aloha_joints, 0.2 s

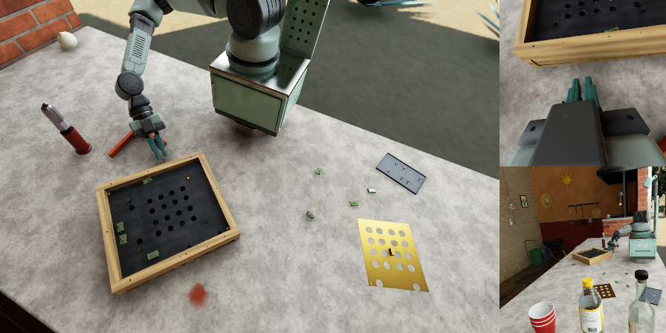R joints 102 95 58 116 -56 35 -76, 325 -186 30, 40 63 -66, 85 -53 1, 11. Camera 604 231 644, -51 -19 -84, -44 89 6
[1.783, 1.657, 1.015, 2.023, -0.974, 0.612, -1.327, 0.12]

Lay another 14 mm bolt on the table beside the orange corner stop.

[1.807, 1.709, 1.035, 1.988, -0.940, 0.669, -1.397, 0.12]
